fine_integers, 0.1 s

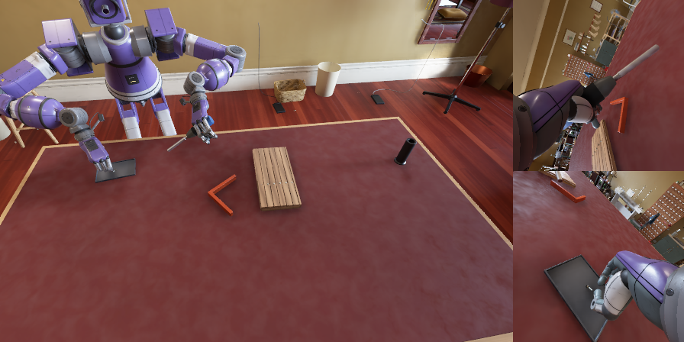R 470 -173 24, -1 0 -100, 96 28 -1, 2, tips 17 34 107, 18 59 108, 6 43 74, -10 40 66. L 583 225 143, 50 31 -81, -81 50 -31, 0, tips 18 -68 114, 21 -74 125, 5 -42 121, -13 -61 121. Base. Camera 1361 67 789, -62 28 -73, 40 92 2
46959,-17349,2403,-18848,-25103,124,210,1747,3414,10680,1819,5924,10763,648,4324,7421,-995,4039,6580,58292,22482,14308,-13242,21307,36,0,1849,-6813,11437,2097,-7376,12491,499,-4176,12085,-1260,-6126,12132,0,0,0

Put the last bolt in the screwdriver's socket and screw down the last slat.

46941,-16323,1203,-18853,-25108,157,224,1750,3458,10627,1824,5868,10750,644,4325,7408,-994,4041,6518,58261,22454,14391,-13268,21336,2,0,2098,-8817,9936,2090,-6324,12292,499,-3617,11797,-1258,-6128,12135,2,17,-1
